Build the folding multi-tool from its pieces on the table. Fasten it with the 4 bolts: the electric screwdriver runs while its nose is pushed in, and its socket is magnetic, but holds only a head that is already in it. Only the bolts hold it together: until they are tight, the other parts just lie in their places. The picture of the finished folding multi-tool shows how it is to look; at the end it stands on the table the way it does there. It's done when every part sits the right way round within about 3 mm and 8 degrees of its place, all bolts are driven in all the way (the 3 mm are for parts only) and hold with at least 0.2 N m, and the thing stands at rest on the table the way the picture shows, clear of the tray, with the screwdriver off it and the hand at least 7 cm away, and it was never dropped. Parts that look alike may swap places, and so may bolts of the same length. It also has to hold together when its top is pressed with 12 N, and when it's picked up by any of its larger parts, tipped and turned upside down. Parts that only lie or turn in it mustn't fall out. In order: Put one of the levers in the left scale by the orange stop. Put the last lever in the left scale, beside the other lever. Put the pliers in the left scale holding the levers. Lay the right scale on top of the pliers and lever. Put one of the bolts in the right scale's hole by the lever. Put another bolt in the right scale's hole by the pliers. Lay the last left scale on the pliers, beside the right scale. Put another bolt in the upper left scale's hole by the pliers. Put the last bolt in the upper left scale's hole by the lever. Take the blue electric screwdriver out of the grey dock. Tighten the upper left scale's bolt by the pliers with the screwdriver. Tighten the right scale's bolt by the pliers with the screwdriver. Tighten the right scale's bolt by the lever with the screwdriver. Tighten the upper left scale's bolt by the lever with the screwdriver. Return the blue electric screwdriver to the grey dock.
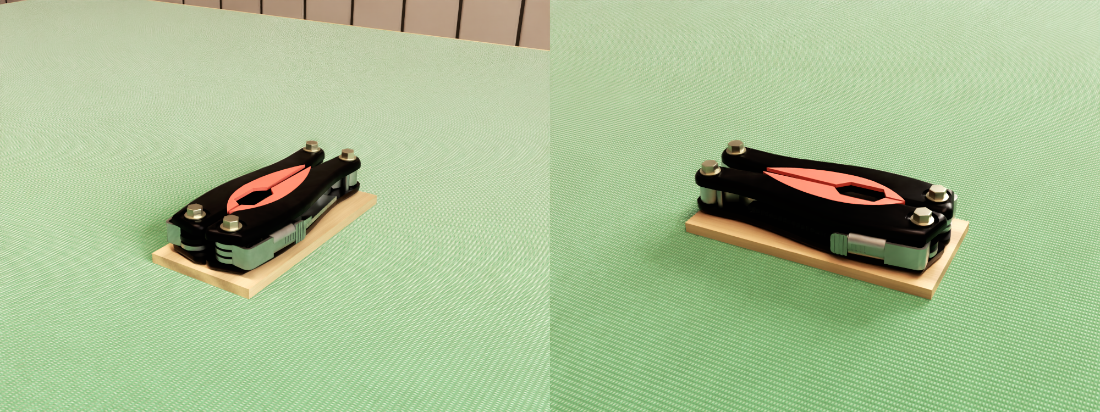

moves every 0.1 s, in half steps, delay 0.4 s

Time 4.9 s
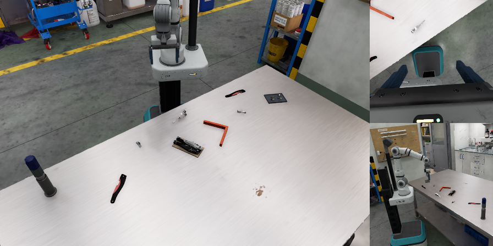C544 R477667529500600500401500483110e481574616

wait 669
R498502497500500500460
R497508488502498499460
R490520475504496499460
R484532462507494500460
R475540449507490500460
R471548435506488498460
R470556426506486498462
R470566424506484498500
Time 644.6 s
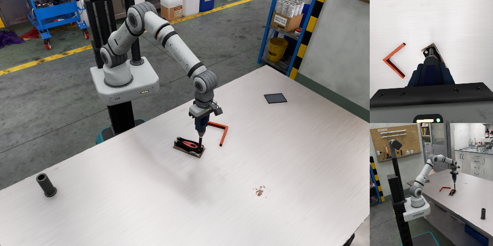C544 R520695449500600500423500436034e458604510

R501508502
R501508502
R500508500
hold
hold
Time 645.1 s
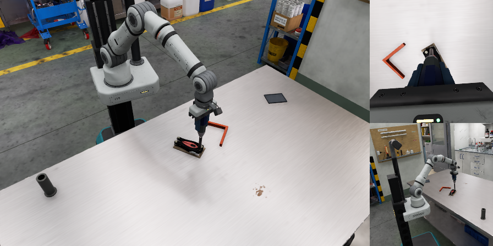C544 R520696449500600499423500436034e458603510

hold
hold
hold
hold
hold
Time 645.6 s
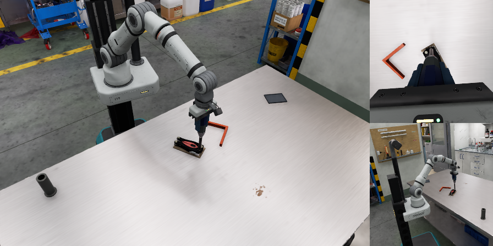C544 R520696449500600499423500436034e459604510

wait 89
R498506501
R497504502
R498502504
R498500504
R501500504
R501500504
R501500504
hold
R499498503
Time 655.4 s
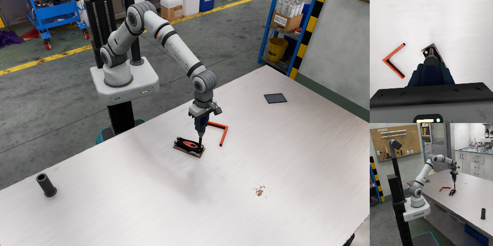C544 R520696449501600499423500436034e458603511

R498498501
hold
R499500498
R500502500
R500504500
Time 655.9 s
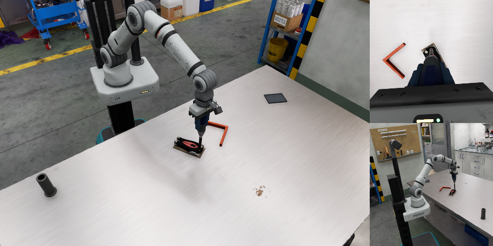C544 R520695449500600499423499436034e458603511

R500506500
R500508500
R498508501
R498510501
hold
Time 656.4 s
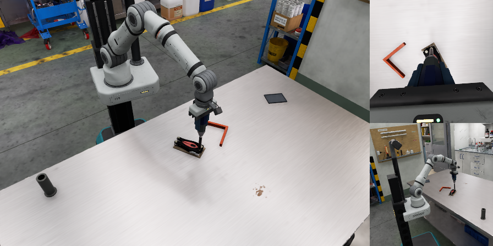C544 R520695449500600500423500436034e458603511

R498508501
hold
R499508503
hold
hold
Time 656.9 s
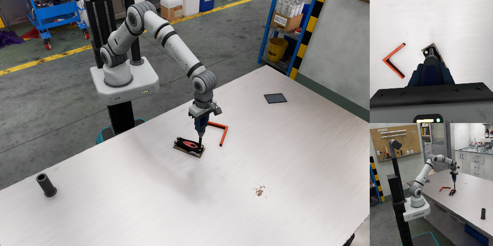C544 R520696449501600499423500436034e458603510

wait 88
R498506501
R500504500
R500502500
R500500500
R500500500
